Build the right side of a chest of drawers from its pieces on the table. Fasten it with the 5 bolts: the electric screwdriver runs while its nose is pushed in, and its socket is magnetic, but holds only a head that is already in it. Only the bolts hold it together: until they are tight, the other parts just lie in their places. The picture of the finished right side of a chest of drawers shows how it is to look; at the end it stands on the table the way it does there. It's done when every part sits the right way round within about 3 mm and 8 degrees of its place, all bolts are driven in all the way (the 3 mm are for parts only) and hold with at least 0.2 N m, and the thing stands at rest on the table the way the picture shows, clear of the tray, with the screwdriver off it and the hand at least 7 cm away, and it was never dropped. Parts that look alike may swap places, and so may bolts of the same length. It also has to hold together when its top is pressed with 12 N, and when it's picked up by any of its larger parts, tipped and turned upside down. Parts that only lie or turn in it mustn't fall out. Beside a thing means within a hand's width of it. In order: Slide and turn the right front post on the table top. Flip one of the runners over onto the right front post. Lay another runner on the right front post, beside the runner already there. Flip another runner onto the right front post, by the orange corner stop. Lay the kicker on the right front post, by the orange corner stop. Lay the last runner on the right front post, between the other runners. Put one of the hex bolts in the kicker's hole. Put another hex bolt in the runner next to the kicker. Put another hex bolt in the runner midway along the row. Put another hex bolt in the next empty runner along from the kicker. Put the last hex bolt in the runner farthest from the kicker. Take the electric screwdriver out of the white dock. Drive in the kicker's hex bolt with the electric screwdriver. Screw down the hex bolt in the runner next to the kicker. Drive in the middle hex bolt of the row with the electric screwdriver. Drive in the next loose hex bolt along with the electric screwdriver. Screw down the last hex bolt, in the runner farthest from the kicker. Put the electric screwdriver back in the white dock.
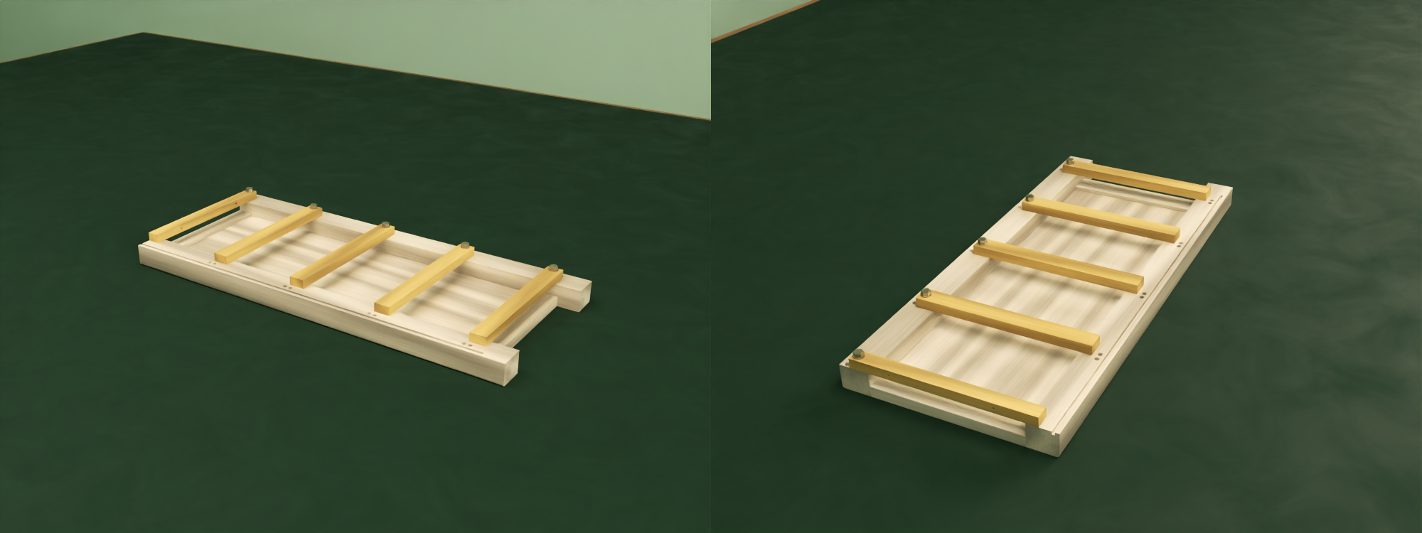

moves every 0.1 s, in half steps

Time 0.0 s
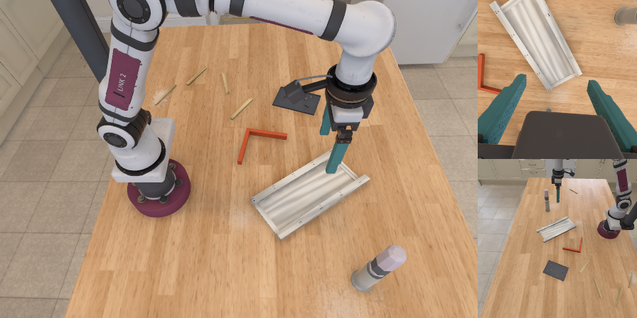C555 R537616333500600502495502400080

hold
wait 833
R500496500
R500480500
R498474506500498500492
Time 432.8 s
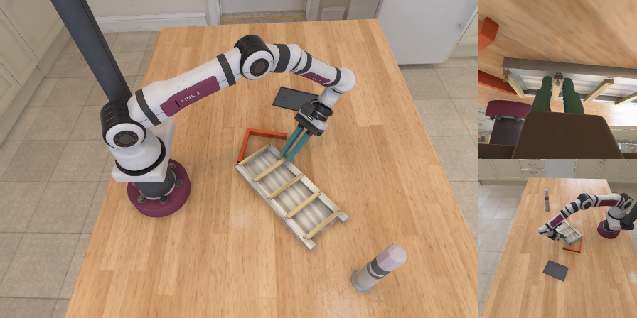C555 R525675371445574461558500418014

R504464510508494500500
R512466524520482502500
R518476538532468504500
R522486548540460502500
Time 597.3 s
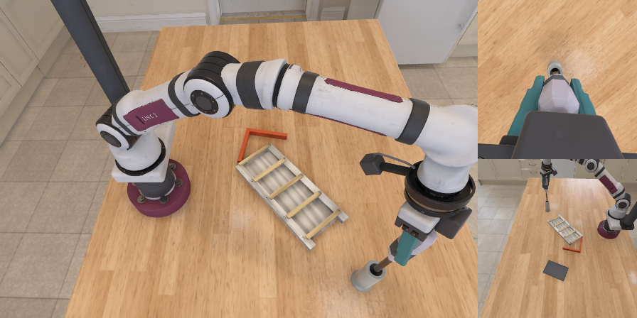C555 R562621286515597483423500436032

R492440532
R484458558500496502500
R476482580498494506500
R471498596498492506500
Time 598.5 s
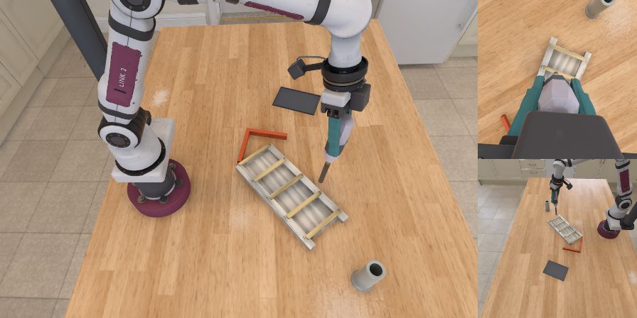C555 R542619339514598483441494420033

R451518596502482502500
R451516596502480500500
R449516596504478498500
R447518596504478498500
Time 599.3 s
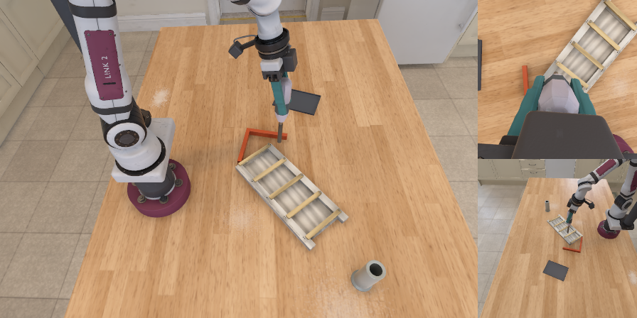C555 R520628377522597490466498406033

R456536560506488500500
R470534540504492500500
R484530522
R494520510
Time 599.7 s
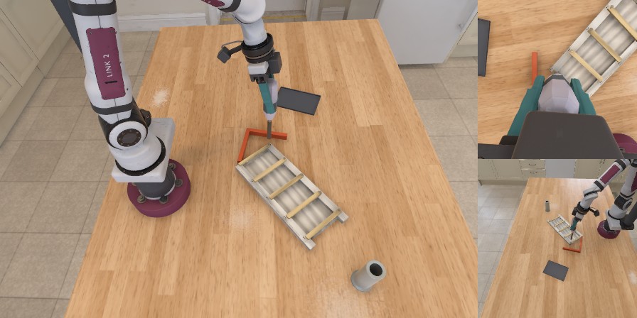C555 R515635384522597493470500405033

R498506504
hold
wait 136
R500500500
R502510500502500500500
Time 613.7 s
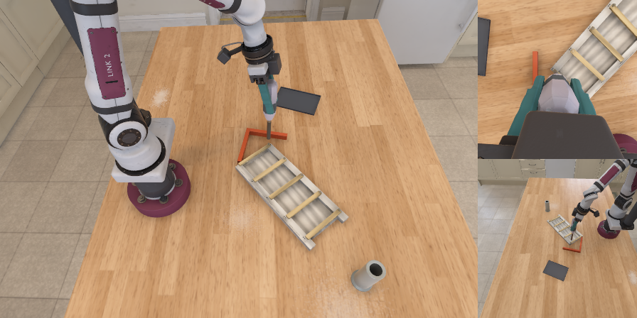C555 R514635384522597493470500405033

R502524500
R500528500
R500524500
R500512500
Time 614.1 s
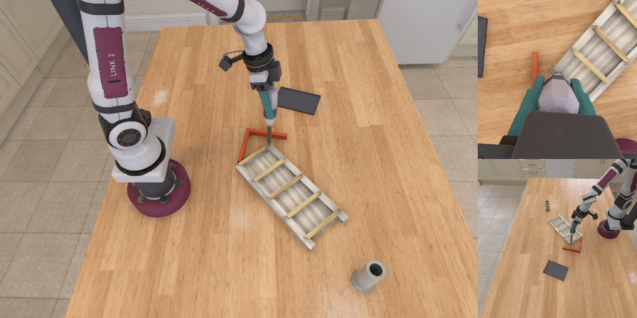C555 R515641384522597494470501405033

hold
hold
R500498500500500502500
hold
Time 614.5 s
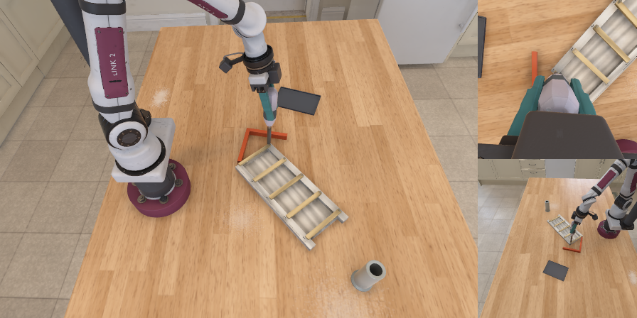C555 R515641384522597494470501405033

hold
hold
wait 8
R500500500
R502502500
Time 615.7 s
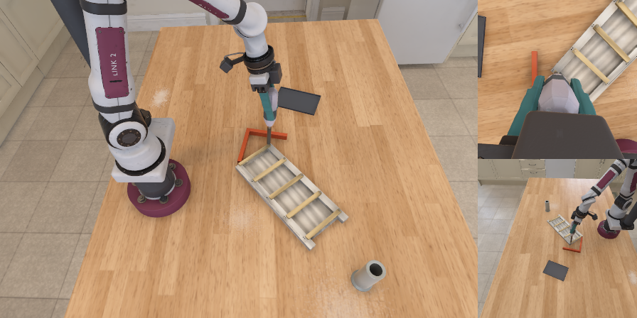C555 R515642384521597494470501405033

hold
R500500500
R500500502
R502500502
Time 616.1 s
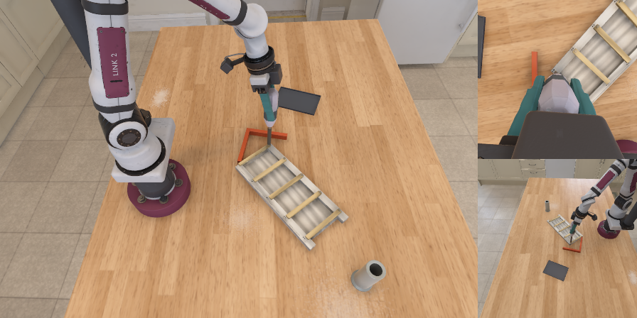C555 R515642384521597494470501405033

R502500502
R502502502
hold
hold
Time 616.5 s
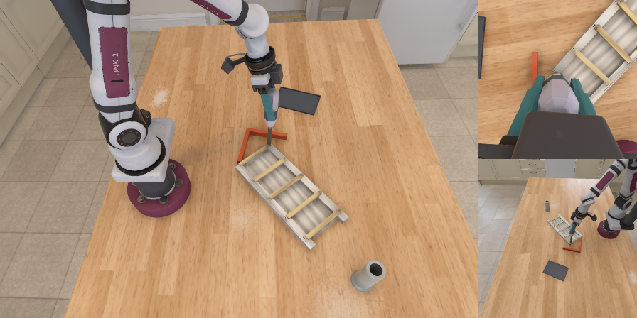C555 R515643384521598494470500405033

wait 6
R500500500
R498502500
R498506500
hold
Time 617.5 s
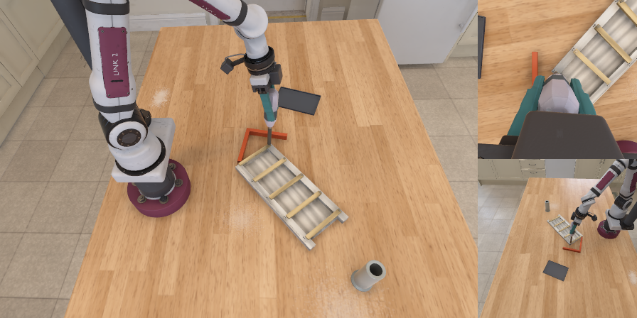C555 R515643384522597494470501405033

R500508500
hold
R500508498
hold
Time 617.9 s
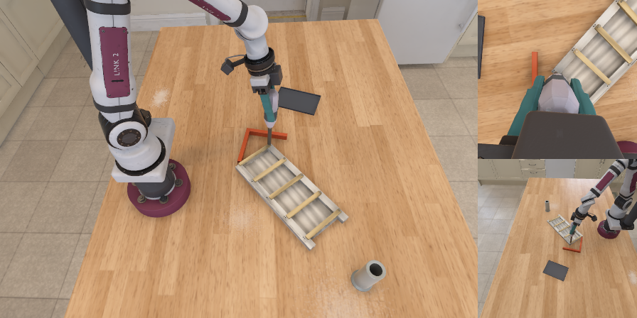C555 R515643384522597494470501405033

hold
hold
hold
R500506500
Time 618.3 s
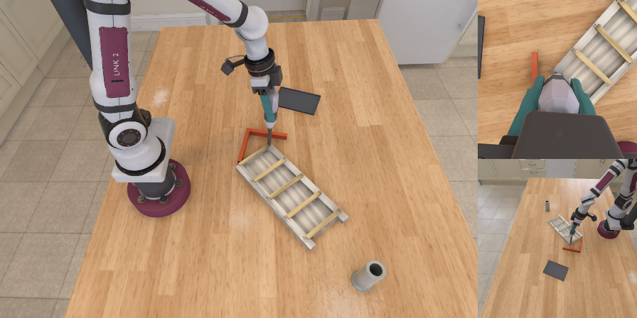C555 R515643384521597494470501405033

hold
R498506500
hold
hold
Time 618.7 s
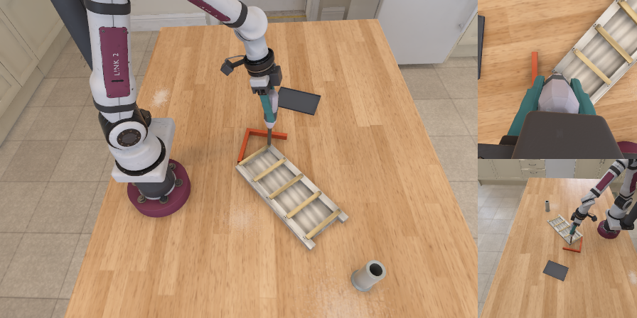C555 R515644384522597494470501405033

R500506500
hold
hold
R498506500
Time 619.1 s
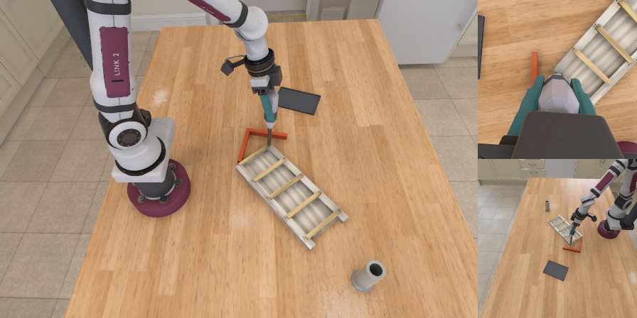C555 R515644384522597494470501405033

hold
R500506500
hold
hold
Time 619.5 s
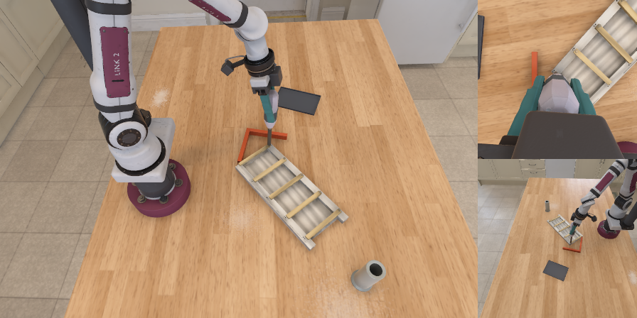C555 R515644384522597494470500405033

hold
hold
hold
R498506498
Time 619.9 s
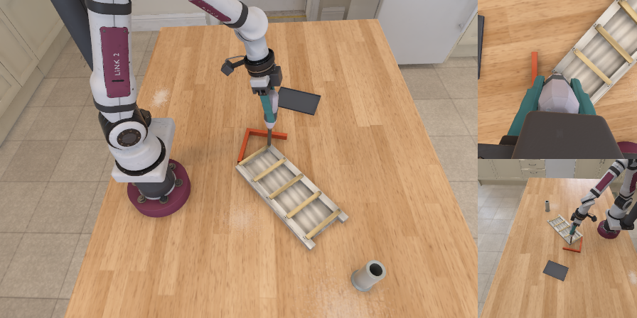C555 R515644384522597494470501405033

hold
hold
R500506500
hold
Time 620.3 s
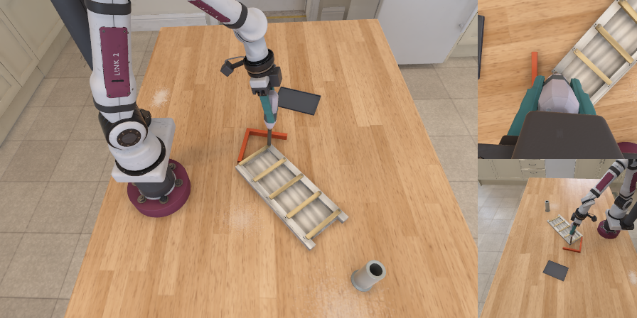C555 R515644384522597494470501405033

hold
hold
R500506500
hold
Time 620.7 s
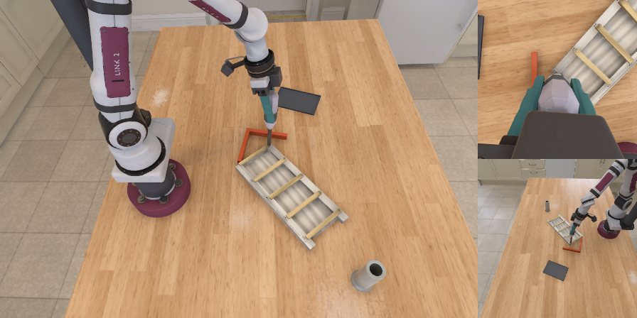C555 R515644384522597494470501405033

hold
R500506500
hold
hold
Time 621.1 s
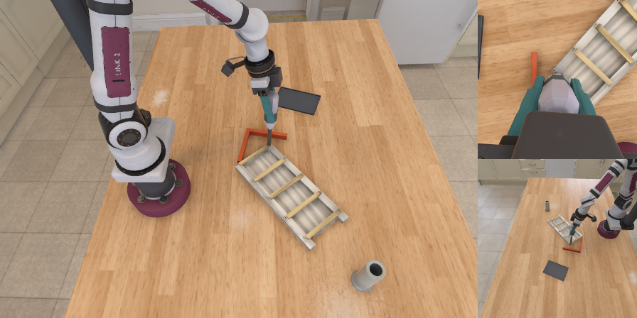C555 R515645384521597494471500404033

hold
hold
hold
hold
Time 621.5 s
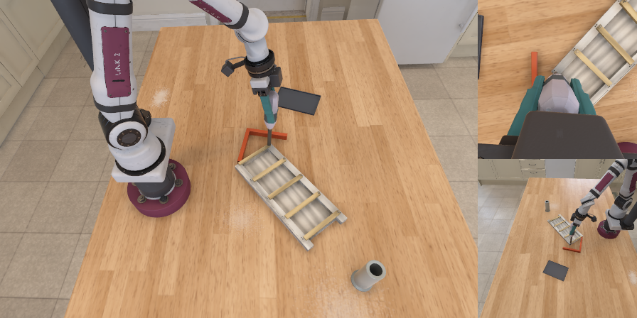C555 R515645384521597494470500405033

hold
hold
hold
R500502500
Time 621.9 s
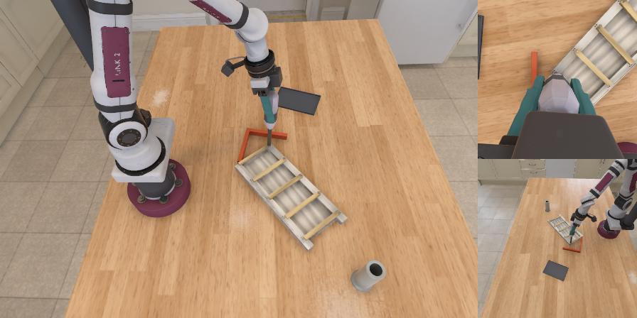C555 R515645384521597494470500405033

R500498500
R498496500
R500496498
R502498494504500502500
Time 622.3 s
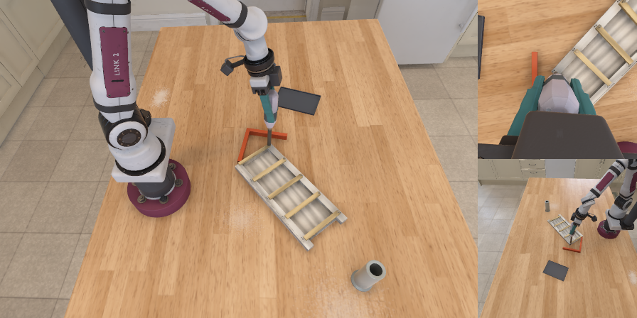C555 R515644384522597494470501405033

R506498490508500506500
R510500486512500510500
R514502482514500512500
R516504480516500514500
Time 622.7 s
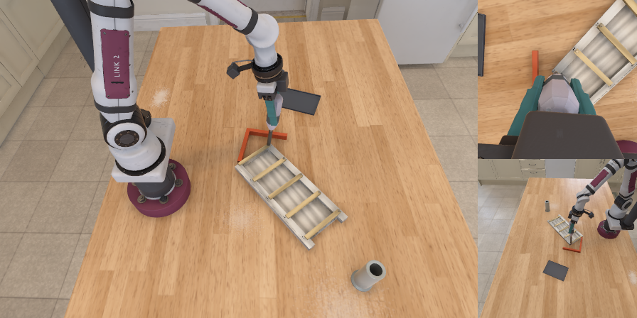C555 R517644381515599503470507405033

R516504478518502512500
R516506476518502512500
R516508478518500512500
R516508480516500512500
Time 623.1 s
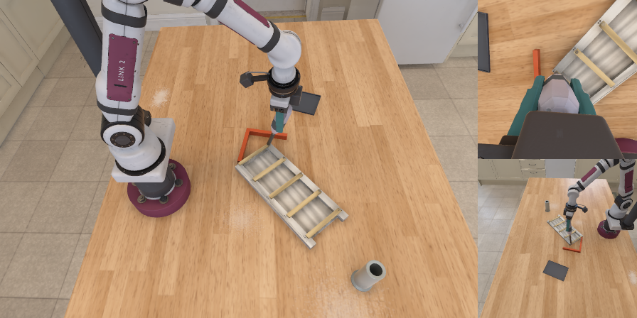C555 R521645377504598518469518407033

R514506480514500512500
R514506482514500510500
R512502484510502506500
R506484492
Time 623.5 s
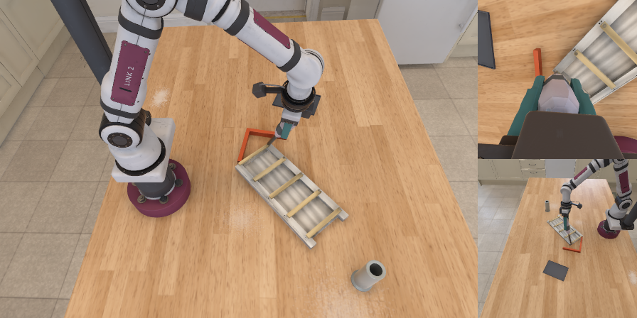C555 R524647373497596528467525409033

R502466496496502498500
R502454500482504492500
R504452498470510484500
R506458492466514480500
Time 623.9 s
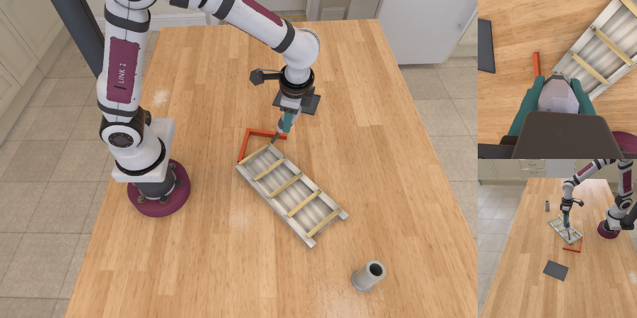C555 R524639373504599517465517408033

R506466486468518480500
R506476486472518482500
R504486490478516484500
R502498494486510488500
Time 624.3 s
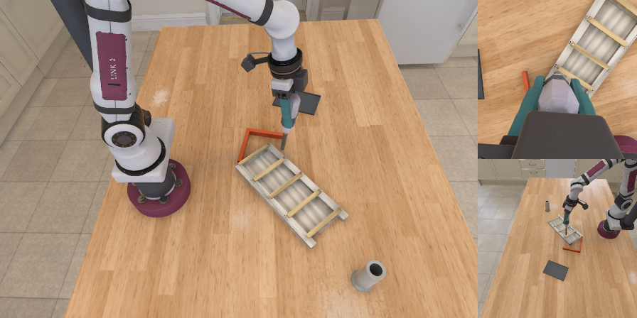C555 R525634370518598495455503411033

R502506498492504492500
R500506500
hold
hold
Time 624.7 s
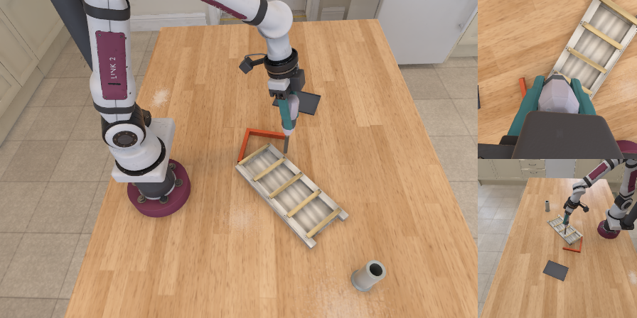C555 R525635370521597491453502412033

hold
hold
hold
hold
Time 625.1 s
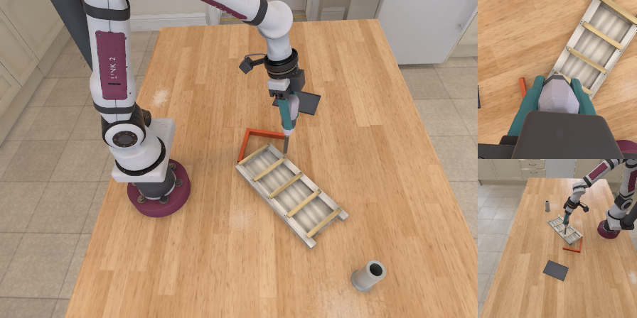C555 R525635370521597491453502412033

hold
hold
hold
hold
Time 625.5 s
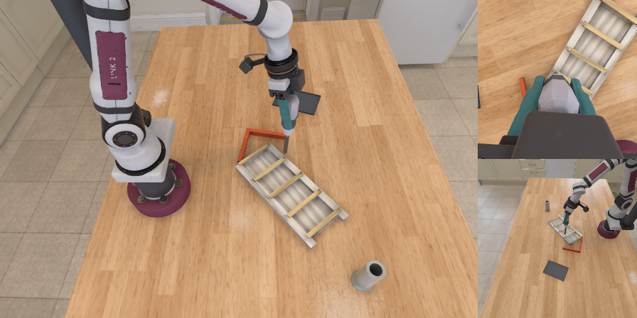C555 R525635370521597491453502412033

hold
hold
hold
hold
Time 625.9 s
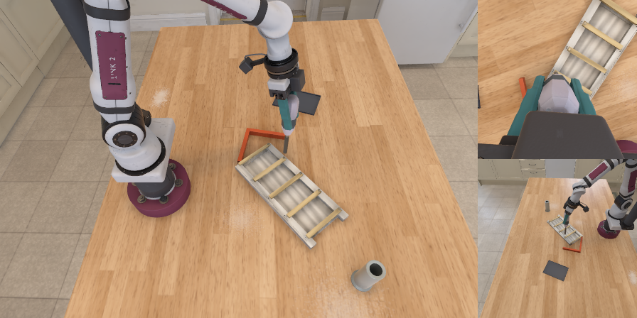C555 R525635370521597491453502412033

hold
hold
hold
hold
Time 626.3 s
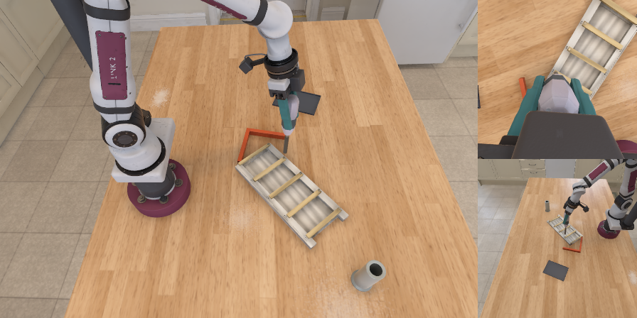C555 R525635370521597491453502412033

hold
hold
hold
hold
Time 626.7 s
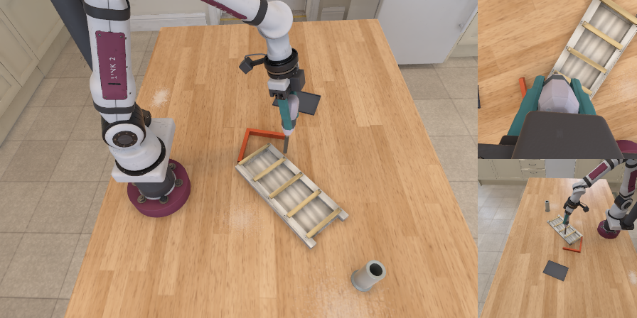C555 R525635370521597491453502412033

hold
hold
hold
hold
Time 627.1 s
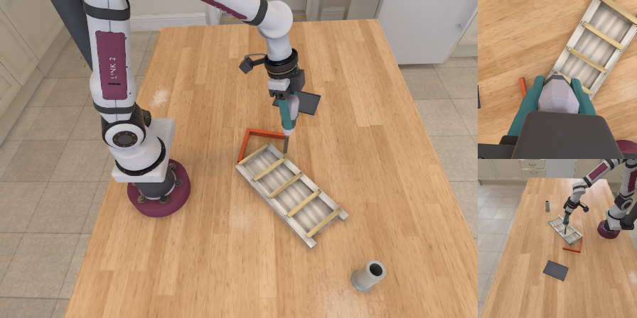C555 R525635370521597491453502412033

hold
hold
hold
hold
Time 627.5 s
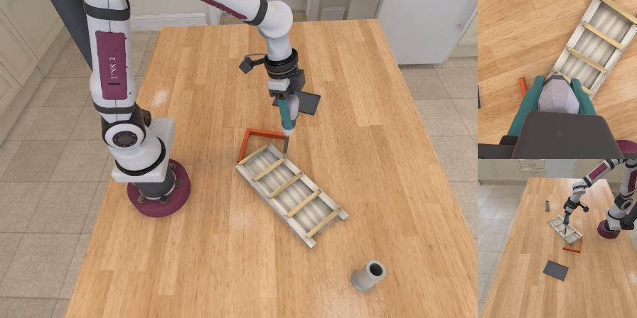C555 R525635370521597491453502412033

hold
hold
hold
hold
